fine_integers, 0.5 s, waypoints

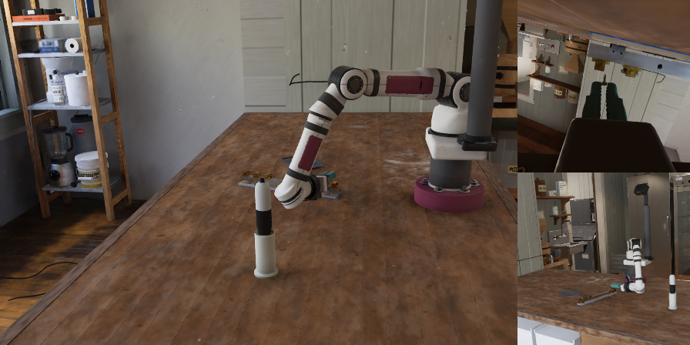R 308 -3 62, -30 -95 -12, 95 -28 -12, 6. Camera 206 1356 516, 20 -93 -31, -98 -20 -4
30807,-279,6180,14858,12414,-14381,607

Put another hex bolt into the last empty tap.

30911,-341,5018,14861,12427,-14370,384
